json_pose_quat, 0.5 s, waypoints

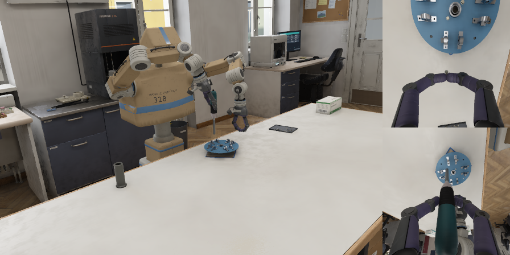R 452 17 266, 10 37 -92, -94 35 3, 24, tips 0 -19 145, 0 21 146. L 460 200 88, 0 0 -100, -100 5 0, 0, tips 0 7 129, 0 -6 130. Base. Camera 1539 -983 643, -75 59 -31, 63 77 -7
{"right": {"position": [0.452, 0.017, 0.266], "rotation": [0.152, -0.558, 0.806, 0.125], "gripper": 0.024, "thumb": [0.000, -0.019, 0.145], "index": [0.000, 0.021, 0.146]}, "left": {"position": [0.460, 0.200, 0.088], "rotation": [0.001, 0.688, -0.726, 0.003], "gripper": 0.000, "thumb": [0.000, 0.007, 0.129], "index": [0.000, -0.006, 0.130]}, "base": [0.000, 0.000, 0.000]}

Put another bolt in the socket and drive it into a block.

{"right": {"position": [0.453, 0.016, 0.267], "rotation": [0.154, -0.562, 0.803, 0.126], "gripper": 0.010, "thumb": [0.000, 0.009, 0.131], "index": [0.000, -0.018, 0.123]}, "left": {"position": [0.459, 0.200, 0.090], "rotation": [0.003, 0.691, -0.723, 0.007], "thumb": [0.000, 0.006, 0.128], "index": [0.000, -0.003, 0.127]}}
